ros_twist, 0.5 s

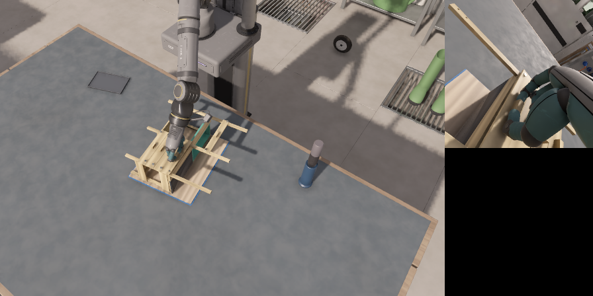R 556 316 121, 1 0 -100, 99 16 1, 5, tips 15 28 90, 15 52 91, 5 38 53. Base. Camera 1042 854 1138, -48 -35 -81, -60 80 1

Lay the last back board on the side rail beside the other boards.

twist: {linear: {x: -0.001, y: -0.001, z: -0.006}, angular: {x: 0.00, y: 0.02, z: -0.01}}
gripper: {position: 0.000}
thumb: {thumb_x: 0.000, thumb_y: 0.000, thumb_z: 0.000}
index: {index_x: 0.000, index_y: 0.000, index_z: 0.000}
middle: {middle_x: 0.000, middle_y: 0.000, middle_z: 0.000}
cmd_vel: {linear: {x: 0.000, y: 0.000}, angular: {z: 0.000}}
